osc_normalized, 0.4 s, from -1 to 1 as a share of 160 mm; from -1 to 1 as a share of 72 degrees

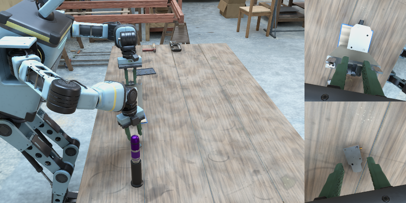R 490 -286 48, 13 3 -99, 86 50 12, 44. L 476 -50 199, 3 -16 -99, -99 -16 0, 26. Base. Camera 533 -1383 831, 3 87 -49, 100 -4 -1

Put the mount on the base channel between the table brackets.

[0.000, 0.000, 0.000, 0.000, 0.000, 0.000, 0.20, 0.000, 0.006, -0.039, 0.000, 0.000, 0.000, 1.00, 0.000, 0.000, 0.000]
